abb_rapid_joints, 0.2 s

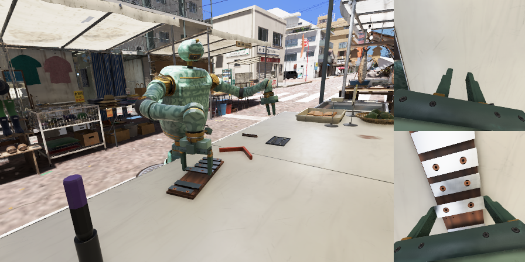R joints 76 56 -62 65 109 -107 114, 570 -486 38, 0 0 -100, 96 27 0, 96. L joints 46 65 -25 108 107 -118 -33, 505 411 102, 21 0 -98, 96 -18 20, 29. Torso joints 224. Base. Camera 1049 -1011 374, -64 72 -25, 75 65 -5
T_ROB_R: MoveAbsJ [75.9,56.2,-61.9,65.5,108.7,-107.1,114.3], vmax, fine, tool0;
T_ROB_R: g_MoveTo 96.2;
T_ROB_L: MoveAbsJ [46.1,64.8,-24.7,108.4,106.8,-117.6,-33.3], vmax, fine, tool0;
T_ROB_L: g_MoveTo 28.8;
Set_torso [223.8];
Set_base [0.0,0.0,0.0];

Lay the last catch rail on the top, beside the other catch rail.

T_ROB_R: MoveAbsJ [75.2,55.9,-61.6,64.9,107.9,-105.8,113.3], vmax, fine, tool0;
T_ROB_R: g_MoveTo 86.0;
